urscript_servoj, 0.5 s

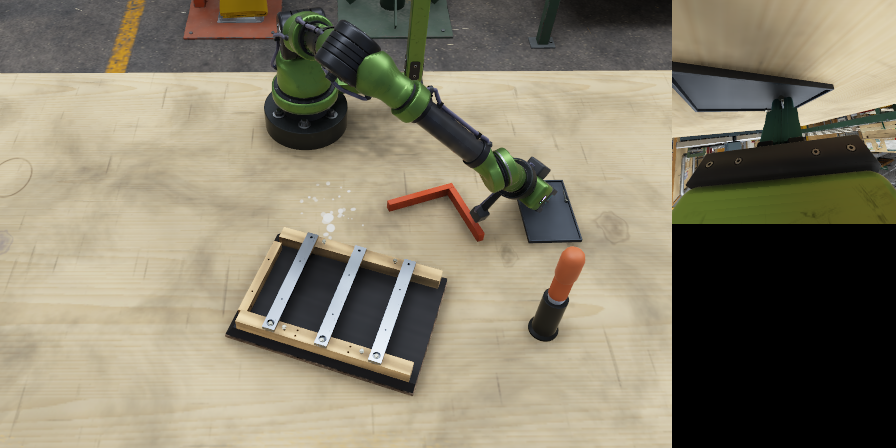R joints -12 58 47 98 4 36 -106, 223 443 21, -41 58 -71, -81 -58 0, 4. Camera 1101 52 983, -64 1 -77, 1 100 0
servoj([-0.2094, 1.0108, 0.8128, 1.7117, 0.0732, 0.6280, -1.8553])
rq_move(245)

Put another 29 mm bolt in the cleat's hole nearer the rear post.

servoj([-0.1980, 0.9680, 0.8246, 1.7206, 0.0720, 0.6602, -1.8429])
rq_move(254)
